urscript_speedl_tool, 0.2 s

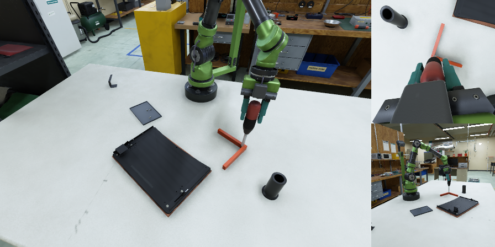R 198 377 423, -8 97 -23, -95 0 32, 41. Camera 542, -2 69 73, 100 2 0

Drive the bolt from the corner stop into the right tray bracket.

speedl(in_tool([-0.001, -0.001, 0.001, 0.14, -0.05, -0.58]), a=5)
rq_move(171)
